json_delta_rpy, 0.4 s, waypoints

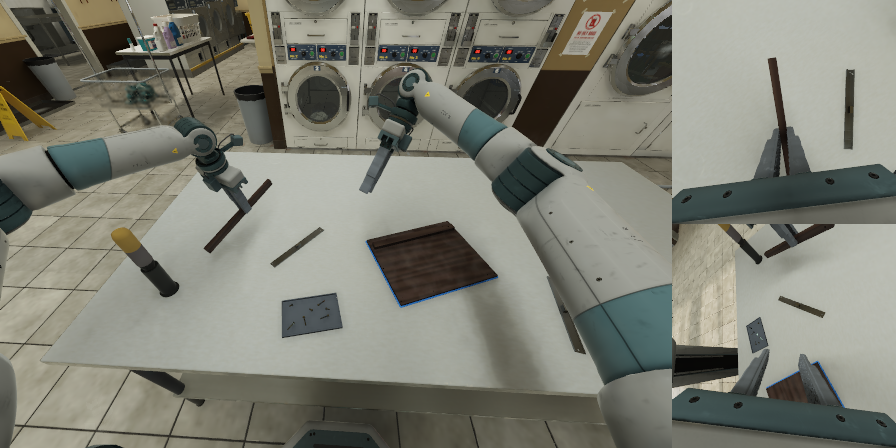R 683 -50 218, -42 40 -82, 80 -25 -54, 54. L 708 322 111, 21 -11 -97, -47 -88 0, 12. Base. Camera 139 6 608, 72 4 -70, 5 -100 0

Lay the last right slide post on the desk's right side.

{"right": {"position": {"x": -24.7, "y": 7.7, "z": 27.0}, "rotation": {"roll": 0.3, "pitch": 12.5, "yaw": -9.2}}, "left": {"position": {"x": -41.1, "y": -95.8, "z": 14.8}, "rotation": {"roll": 6.0, "pitch": -10.5, "yaw": -28.7}, "grip": 0.00}, "base": {"forward": 0.0, "left": -0.1, "turn_left": 0.0}}
